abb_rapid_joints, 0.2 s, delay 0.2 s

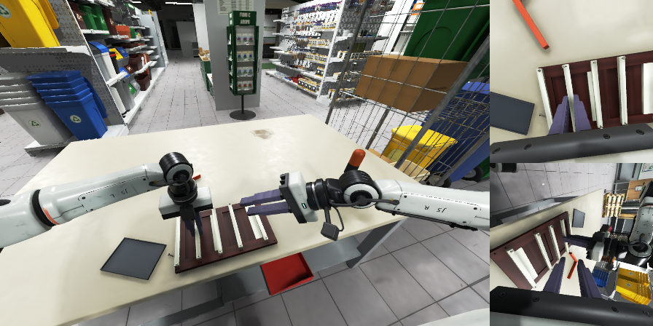R joints 44 76 -60 132 -96 26 -103, 423 -111 156, 43 75 -50, 25 43 87, 30. L joints 81 18 -92 87 -99 85 70, 468 48 33, -1 0 -100, 0 -100 0, 12. Torso joints 309. Base. Head -16 38. Camera 153 -24 531, 76 -22 -61, -27 -96 0
T_ROB_R: MoveAbsJ [44.5,75.6,-60.5,132.2,-96.4,26.5,-103.1], vmax, fine, tool0;
T_ROB_R: g_MoveTo 29.5;
T_ROB_L: MoveAbsJ [80.5,18.3,-92.0,87.1,-98.5,84.8,69.5], vmax, fine, tool0;
T_ROB_L: g_MoveTo 11.6;
Set_torso [308.7];
Set_base [0.0,0.0,0.0];
Set_head [-15.9,37.9];

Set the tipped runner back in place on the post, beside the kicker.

T_ROB_R: MoveAbsJ [44.5,75.6,-60.5,132.3,-96.5,26.5,-103.0], vmax, fine, tool0;
T_ROB_L: MoveAbsJ [80.4,18.6,-92.2,87.7,-99.1,84.3,69.9], vmax, fine, tool0;
T_ROB_L: g_MoveTo 0.2;
Set_base [0.0,-0.1,0.0];
Set_head [-15.8,37.9];
